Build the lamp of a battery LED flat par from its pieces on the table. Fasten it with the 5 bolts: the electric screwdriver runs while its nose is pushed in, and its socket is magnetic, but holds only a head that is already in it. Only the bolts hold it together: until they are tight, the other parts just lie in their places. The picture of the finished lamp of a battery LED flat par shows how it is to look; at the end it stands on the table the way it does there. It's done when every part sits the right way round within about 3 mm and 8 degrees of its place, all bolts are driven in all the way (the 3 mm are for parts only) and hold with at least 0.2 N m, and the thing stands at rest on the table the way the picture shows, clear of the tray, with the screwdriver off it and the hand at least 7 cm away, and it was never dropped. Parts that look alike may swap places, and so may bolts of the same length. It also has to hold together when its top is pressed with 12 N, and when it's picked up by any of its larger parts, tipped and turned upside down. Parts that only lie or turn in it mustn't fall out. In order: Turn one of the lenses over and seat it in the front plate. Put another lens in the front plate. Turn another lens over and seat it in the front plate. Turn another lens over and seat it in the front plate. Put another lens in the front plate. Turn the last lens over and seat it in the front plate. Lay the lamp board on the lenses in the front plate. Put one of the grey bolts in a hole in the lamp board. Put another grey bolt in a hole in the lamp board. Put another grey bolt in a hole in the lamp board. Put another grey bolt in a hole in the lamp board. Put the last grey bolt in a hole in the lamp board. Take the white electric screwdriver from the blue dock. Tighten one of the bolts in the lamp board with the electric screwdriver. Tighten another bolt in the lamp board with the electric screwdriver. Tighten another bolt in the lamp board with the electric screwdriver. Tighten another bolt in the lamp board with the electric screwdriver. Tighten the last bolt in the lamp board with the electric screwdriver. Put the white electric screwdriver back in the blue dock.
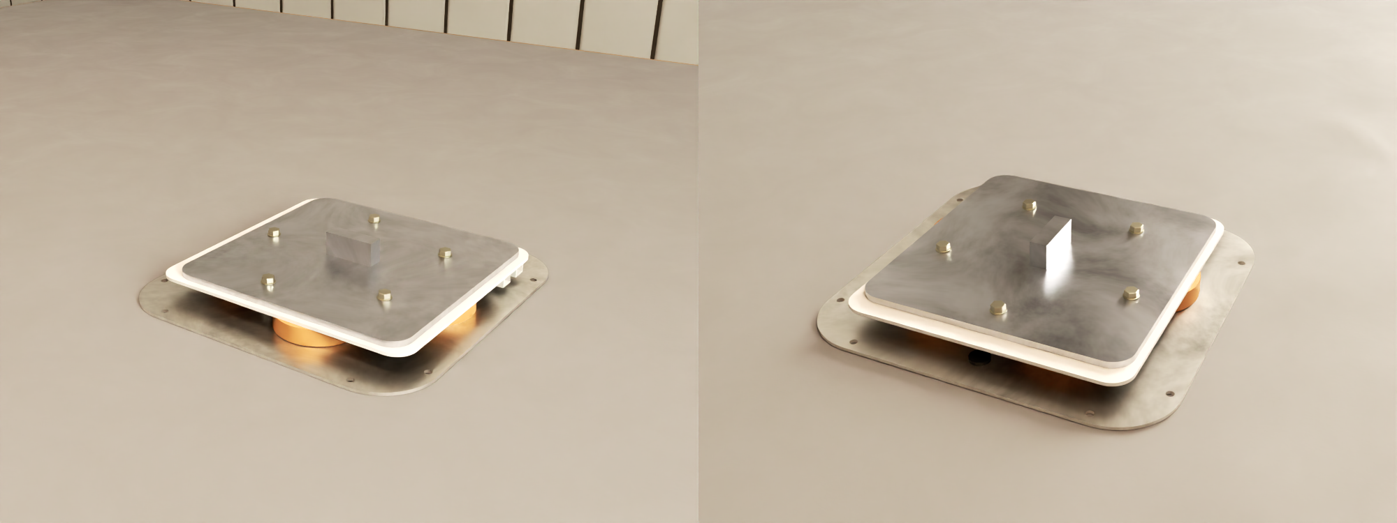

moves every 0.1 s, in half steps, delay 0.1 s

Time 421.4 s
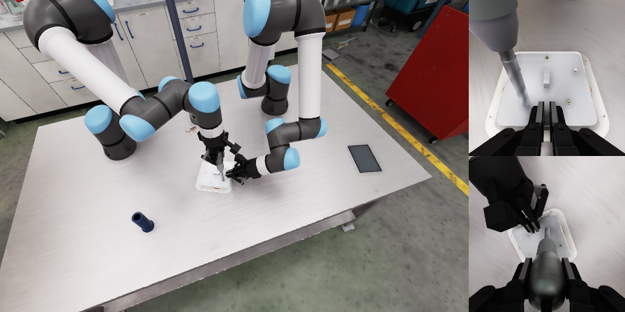C555 R478662361503600501448502415034 L486700367419557514517501599006

R500490500
R500488500
hold
hold
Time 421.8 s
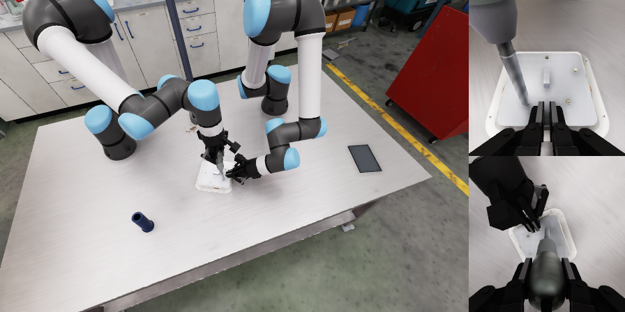C555 R478660361503600501448502415034 L486700367419557514517501599006

hold
hold
hold
hold
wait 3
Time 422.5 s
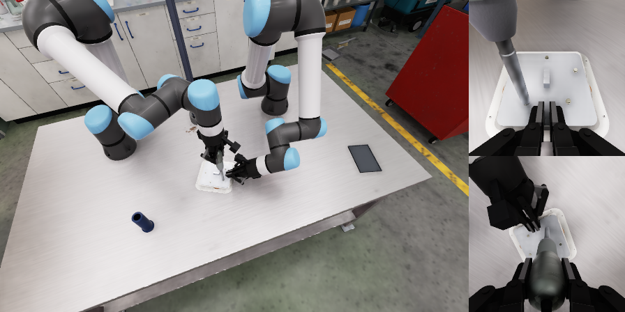C555 R478660361503600501448502415034 L486700367419557514517501599006

hold
hold
hold
hold
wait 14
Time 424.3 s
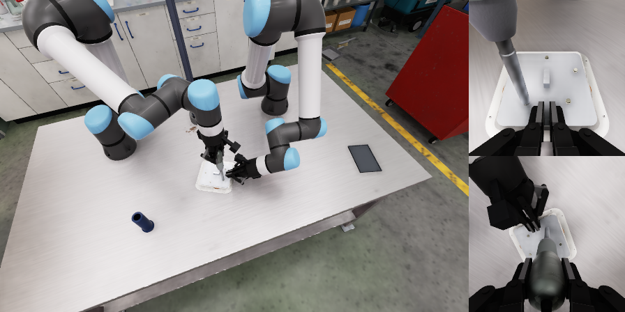C555 R478660361503600501448502415034 L486700367419557514517501599006

hold
hold
hold
hold
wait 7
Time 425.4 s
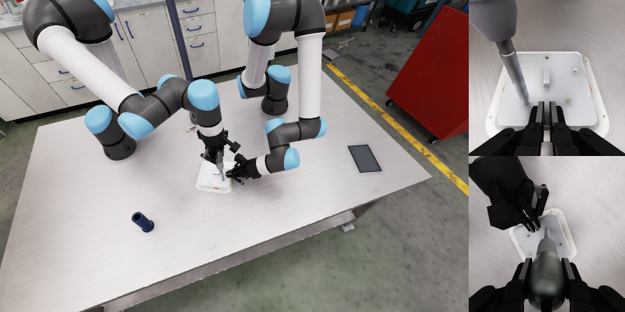C555 R478660361503600501448502415034 L486700367419557514517501599006

hold
hold
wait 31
R500492500
R500480500
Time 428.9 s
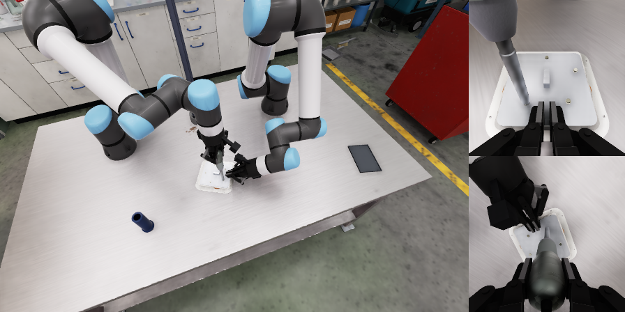C555 R478660361503600501448502415034 L486700367419557514517501599006

R498472508
R490478524
R483488543500500504500
R475494560500500507500
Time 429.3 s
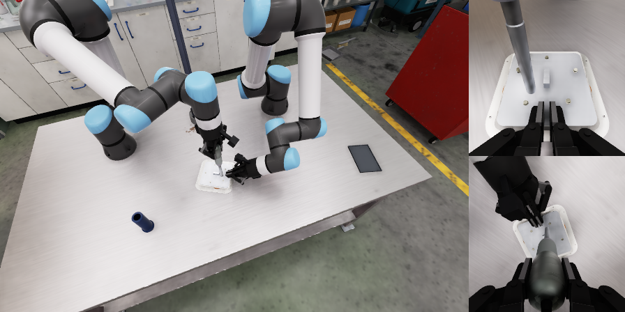C555 R477656365503600501448502415034 L486700367419557514517501599006

R473496568502500508500
R475498564503500507500
R480502549501500505500
R487508532
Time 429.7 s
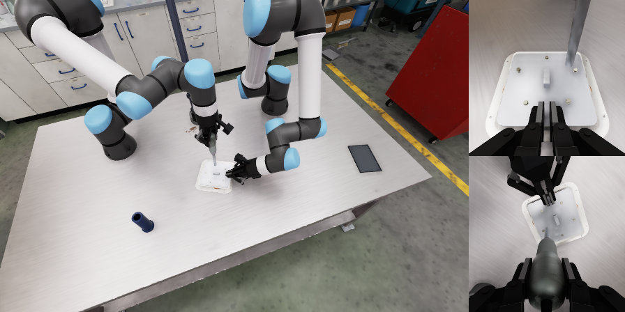C555 R471655379498600501448500415034 L486700367419557514517501599006

R493512515
R499506506502500501500
hold
R500498500
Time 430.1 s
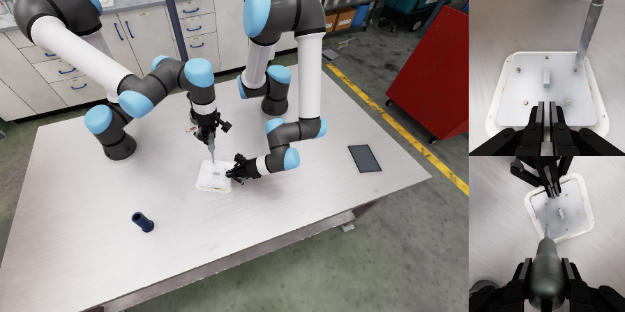C555 R470657382497600502448500415034 L486700367419557514517501599006

hold
L498512503
hold
L498510503
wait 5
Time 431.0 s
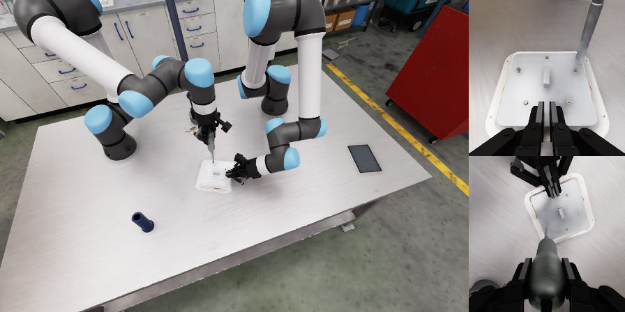C555 R470657382497600502448500415034 L486700367419557514517501599006

hold
hold
hold
hold
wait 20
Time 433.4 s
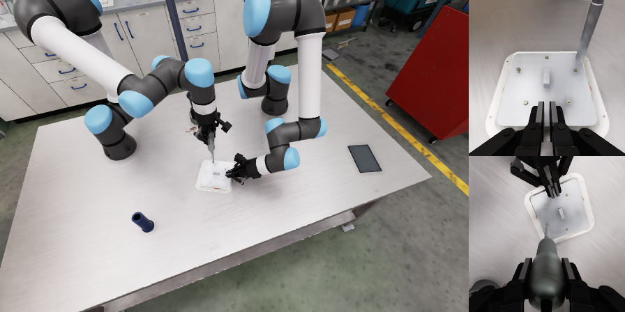C555 R470657382497600502448500415034 L486700367419557514517501599006

hold
hold
hold
hold
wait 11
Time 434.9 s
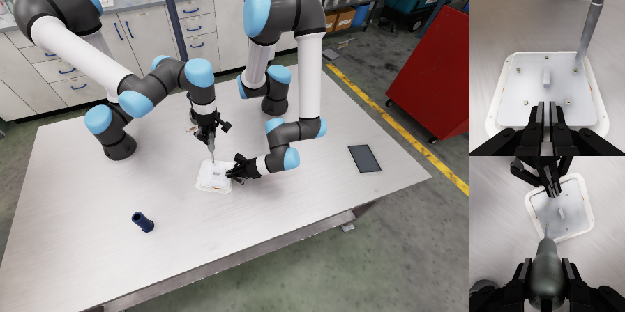C555 R470657382497600502448500415034 L486700367419557514517501599006

hold
hold
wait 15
R504502498
R509504494
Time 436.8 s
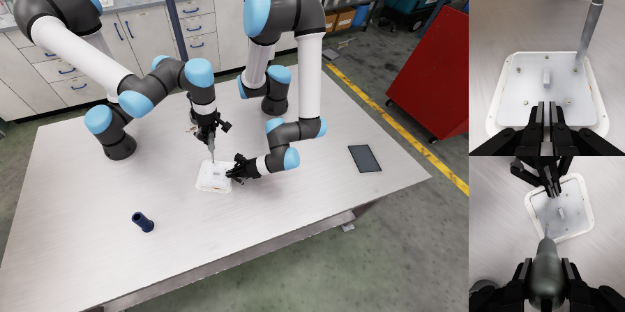C555 R470657382497600502448500415034 L486700367419557514517501599006

R509506494
R505506496 L499512502
R501506498
R500506500
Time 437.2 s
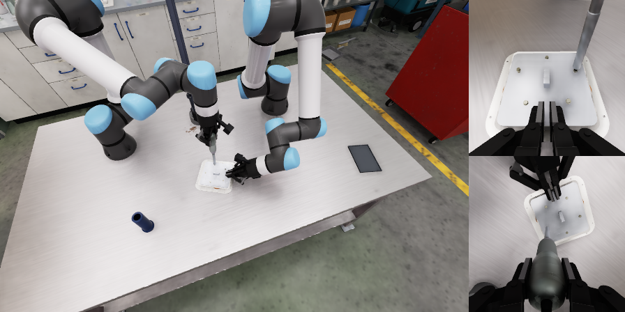C555 R471659381497600502448500415034 L486700367419557514517501599006

R500504500 L498510503
R500502500
hold
hold
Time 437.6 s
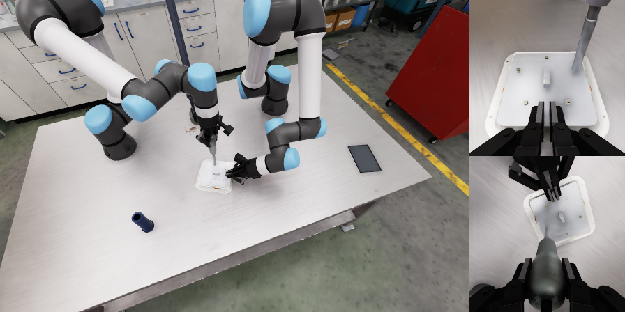C555 R471660381497600502448500415034 L486700367419557514517501599006

hold
L499512502
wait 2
R500500500 L498510503
R500504500
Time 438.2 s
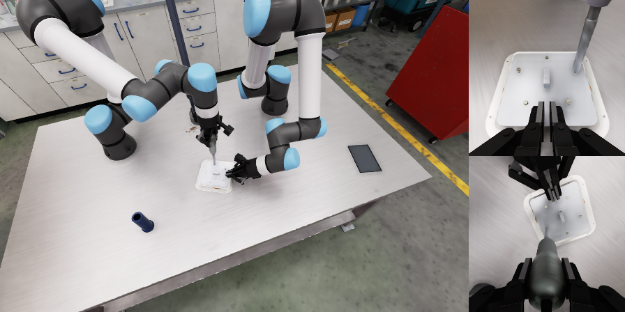C555 R471660381496600502448500415034 L486700367419556514517501599006

R500510500
R500512500
R500512500
hold
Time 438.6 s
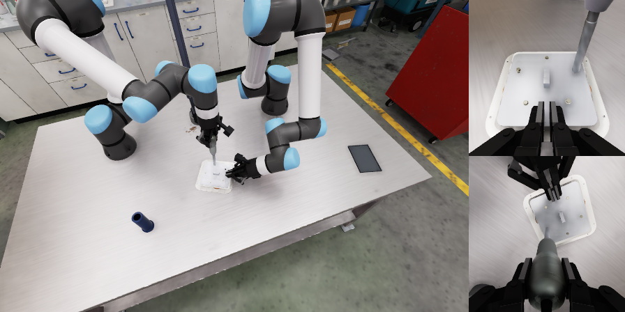C555 R471661381496600502448500415034 L486700367419557514517501599006

R499510502
hold
hold
R499510502
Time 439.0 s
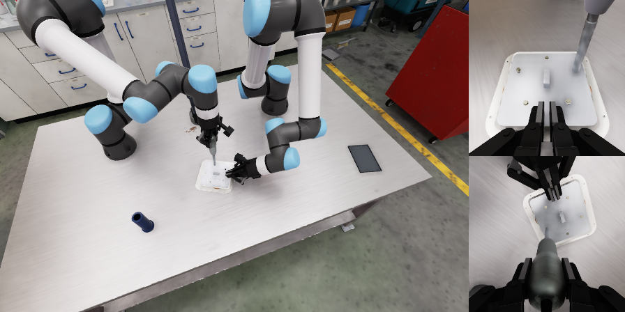C555 R471661381496600502448500415034 L486700367419557514517501599006

hold
R499512502
hold
hold
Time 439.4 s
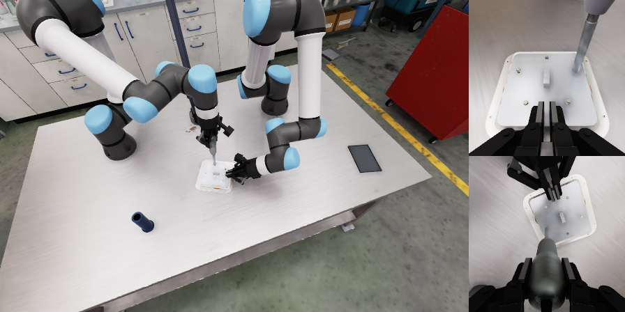C555 R471661381496600502448499415034 L486700367419557514517501599006

hold
hold
hold
hold
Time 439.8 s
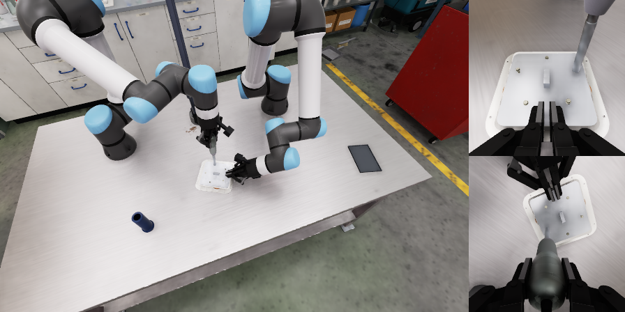C555 R471662381496600502448499415034 L486700367419557514517501599006

hold
R499512502
hold
hold
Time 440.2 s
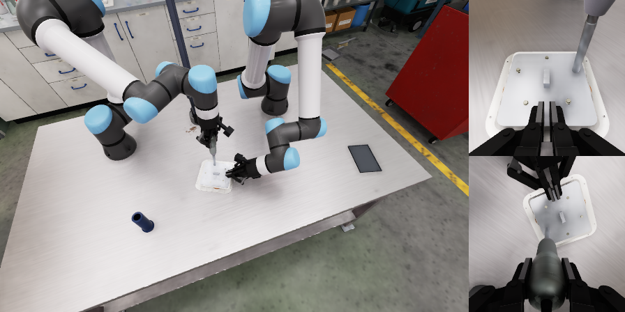C555 R471662381496600501448499415034 L486700367419557514517501599006

hold
hold
hold
R500512500
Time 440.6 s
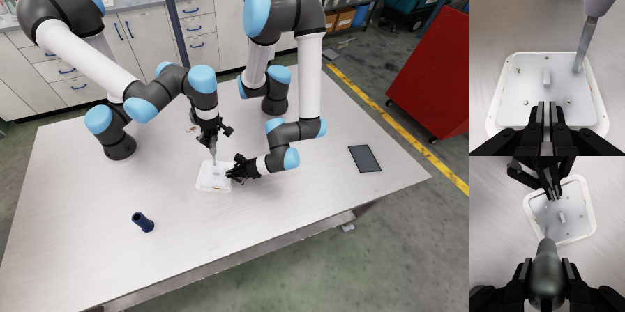C555 R471662381496600501448499415034 L486700367419557514517501599006

hold
hold
hold
R499512502
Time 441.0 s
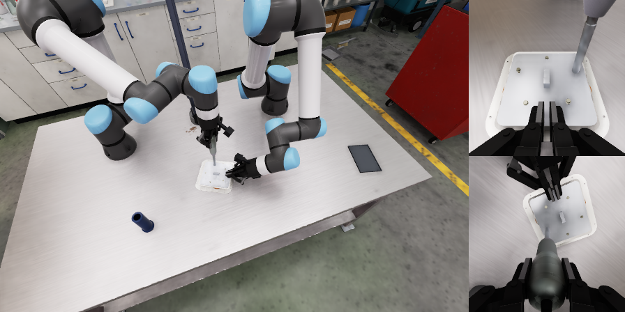C555 R471662381496600502448499415034 L486700367419557514517501599006

hold
hold
hold
hold
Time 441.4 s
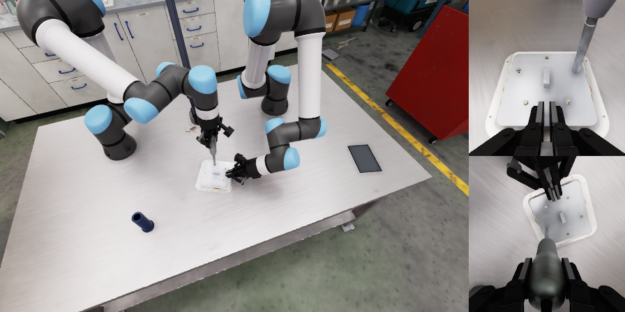C555 R471662381496600502448499415034 L486700367419557514517501599006

R499512502
hold
hold
hold
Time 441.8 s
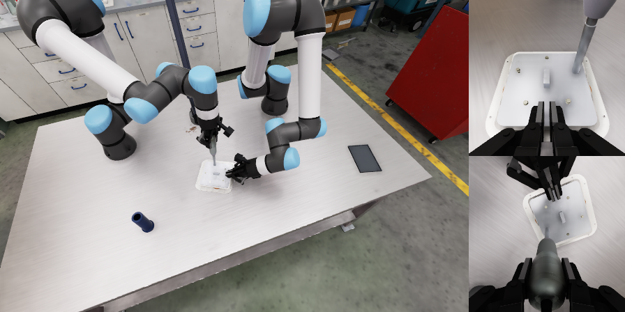C555 R471662381496600501448499415034 L486700367419557514517501599006

R498512499
hold
R499512502
R499512502
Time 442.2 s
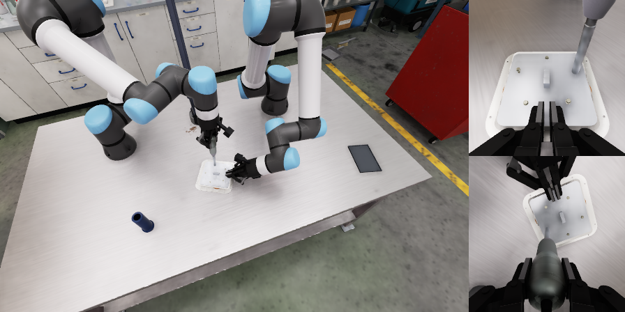C555 R471662381497600502448500415034 L486700367419557514517501599006

hold
hold
hold
hold
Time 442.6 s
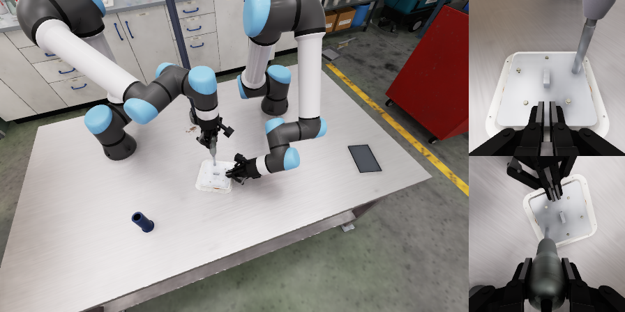C555 R471662381496600502448500414034 L486700367419557514517501599006

hold
hold
hold
hold
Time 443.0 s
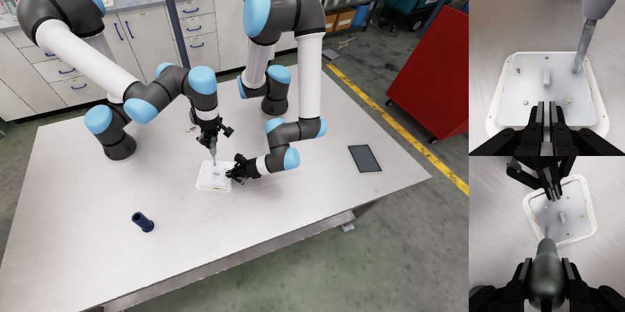C555 R471662381496600502448500415034 L486700367419557514517501599006

hold
R499510502
R499506502
R500500500
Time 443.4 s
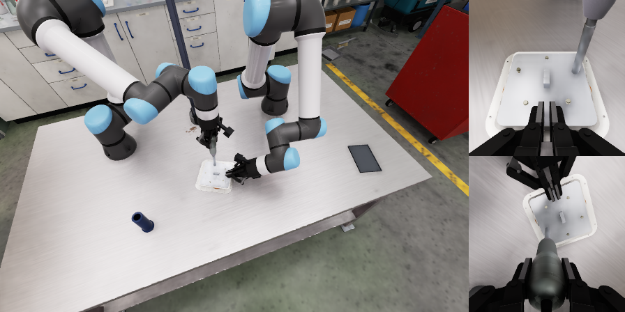C555 R471662381496600502448500415034 L486700367419557514517501599006

R500496500
R499496502
R499494502
R499488502
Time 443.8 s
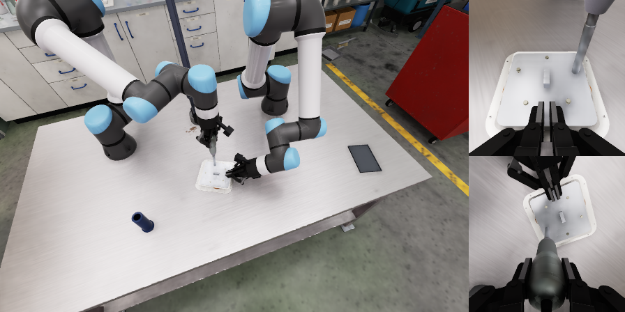C555 R471661381497600501448499415034 L486700367419557514517501599006

R500488500
hold
L498512503
hold
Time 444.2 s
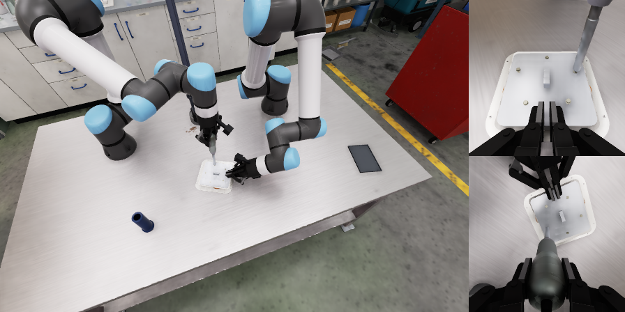C555 R471660381497600502448500415034 L486700367419557514517501599006

hold
hold
hold
hold
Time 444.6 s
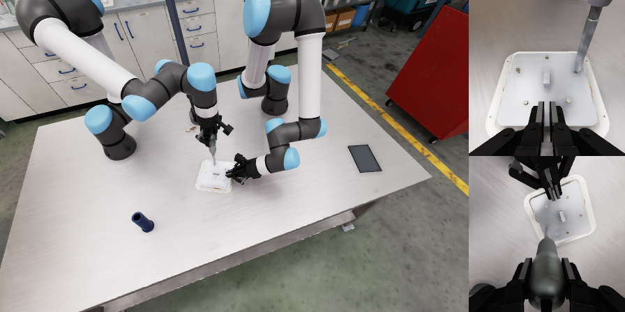C555 R471660381497600502448500415034 L486700367419557514517501599006

R500498500
hold
hold
hold
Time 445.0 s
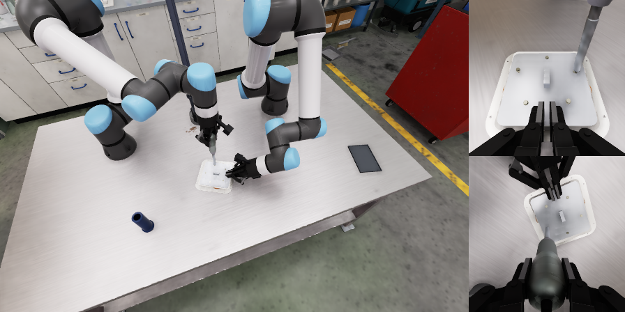C555 R471660381497600502448500415034 L486700367419557514517501599006

hold
hold
L498510503
R500498500
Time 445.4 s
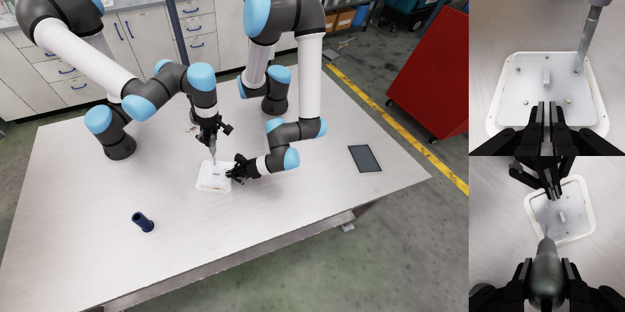C555 R471660381497600502448500415034 L486700367419557514517501599006

hold
hold
hold
hold
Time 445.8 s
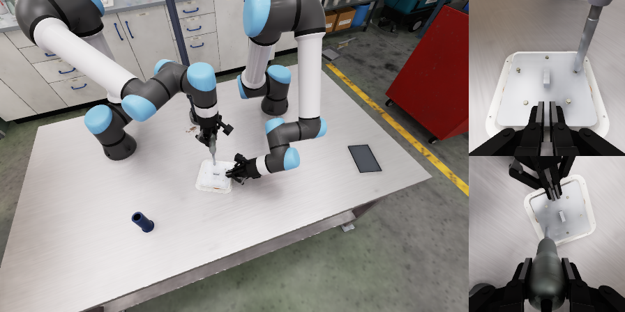C555 R471660381497600502448500415034 L486700367419557514517501599006

hold
hold
hold
hold
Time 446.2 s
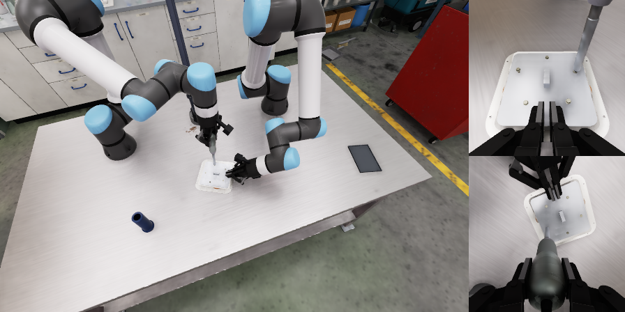C555 R471660381497600502448500415034 L486700367419557514517501599006

hold
hold
hold
hold
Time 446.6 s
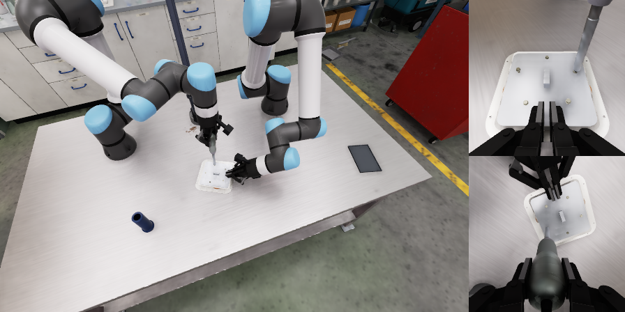C555 R471660381497600502448500415034 L486700367419557514517501599006

hold
hold
hold
hold
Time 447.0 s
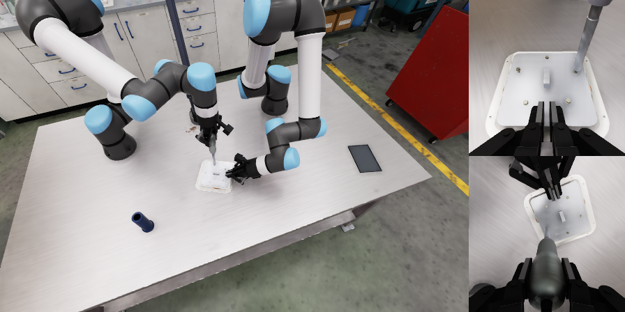C555 R471660381497600502448500415034 L486700367419557514517501599006

hold
hold
hold
hold
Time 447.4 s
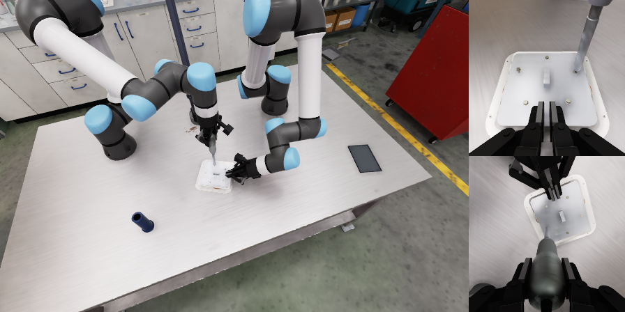C555 R471660381497600502448500415034 L486700367419557514517501599006

hold
hold
hold
hold
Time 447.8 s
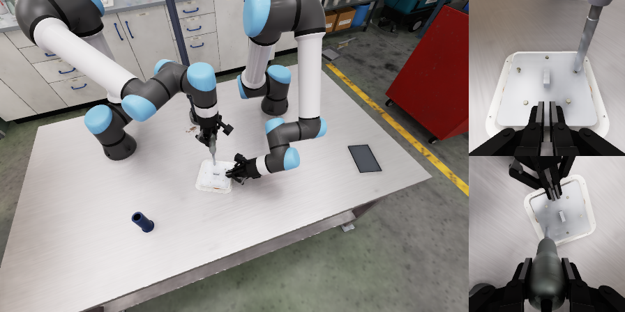C555 R471660381497600502448500415034 L486700367419557514517501599006

hold
hold
hold
hold
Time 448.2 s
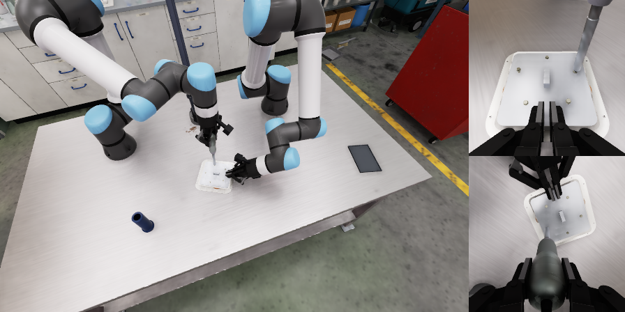C555 R471660381497600502448500415034 L486700367419557514517501599006

hold
hold
hold
hold
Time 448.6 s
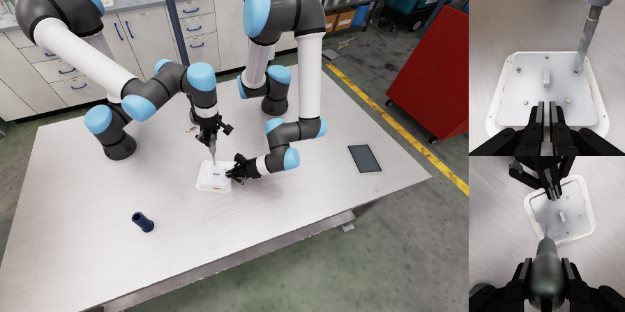C555 R471660381497600502448500415034 L486700367419557514517501599006

hold
hold
hold
hold
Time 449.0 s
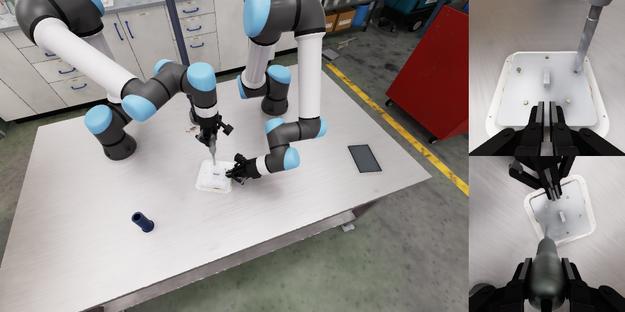C555 R471660381497600502448500415034 L486700367419557514517501599006

hold
hold
hold
hold
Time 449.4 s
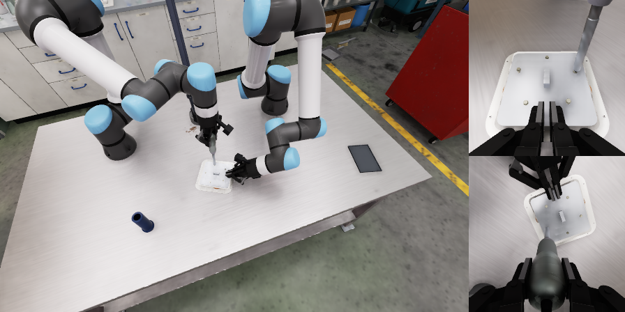C555 R471660381497600502448500415034 L486700367419557514517501599006

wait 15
R500490500
R498476499
R496472488
R489482472498500499500
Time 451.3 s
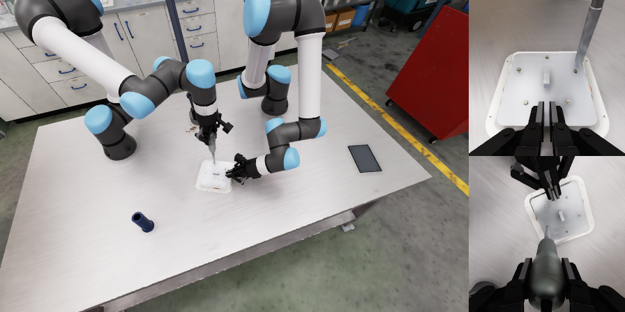C555 R471657381497600501448500415034 L486700367419557514517501599006

R481492454498500496500 L499512502
R476496439494500494500
R476498436494500494500
R476498439493500496500
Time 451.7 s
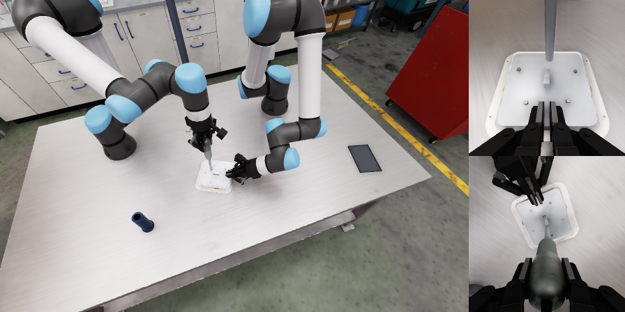C555 R466655370500600499448499415034 L486700367419556514517501599006

R482504456 L498510503
R488512477498500499500
R496512491
R499504497
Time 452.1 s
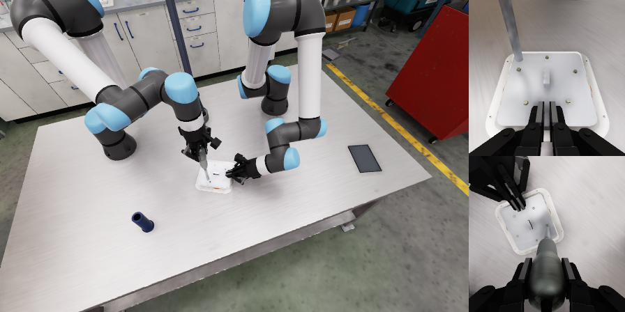C555 R463657362502600497448499415034 L486700367419557514517501599006

hold
hold
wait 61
R505502499
R511506497
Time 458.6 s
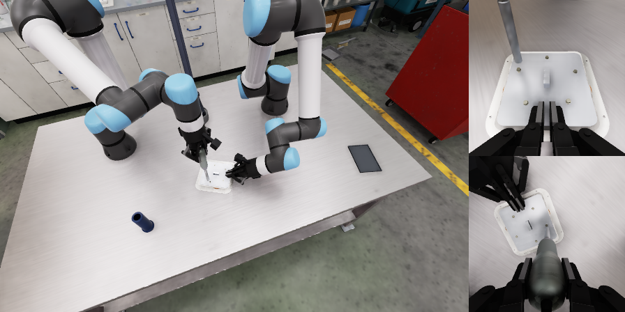C555 R463657362502600497448498415034 L486700367419557514517501599006

R508508498
R503506499
R500504500
R500504500
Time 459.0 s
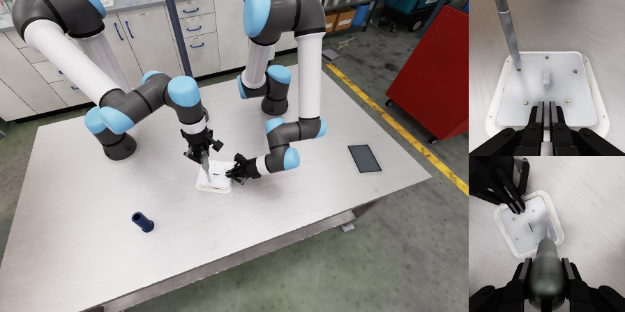C555 R465659361502600497448498415034 L486700367419557514517501599006

R500504500
hold
R500502500
hold
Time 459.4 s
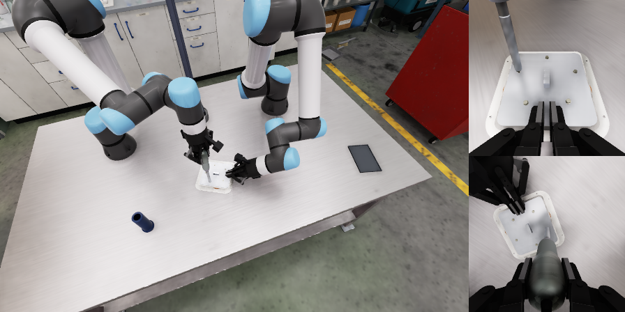C555 R465660361502600497448498415034 L486700367419557514517501599006

hold
hold
hold
hold
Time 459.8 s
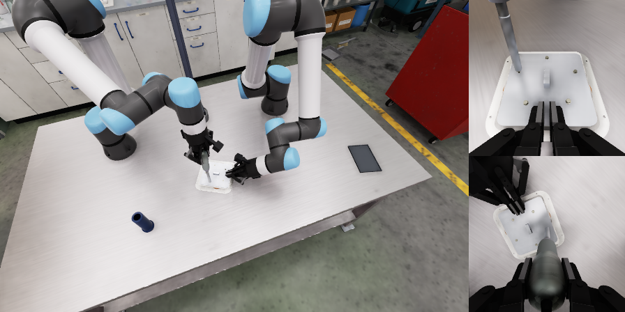C555 R465660361502600497448498415034 L486700367419557514517501599006

hold
R500504500
R500508500
R500510500
hold
